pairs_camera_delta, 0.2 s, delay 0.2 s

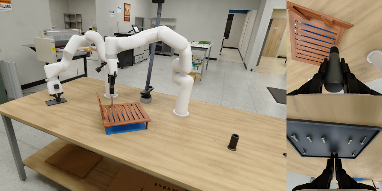R -695 30 1426, 21 97 11, 71 -23 66, 2. L -216 -104 1191, -6 92 38, -58 -34 74, 32. Camera 646, 5 -92 -38

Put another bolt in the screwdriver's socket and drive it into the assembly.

R: position x=+2 y=-19 z=-8 rotation rx=+0.0 ry=-0.4 rz=-0.2 grip=-2 | L: position x=+0 y=+7 z=+2 grip=-32
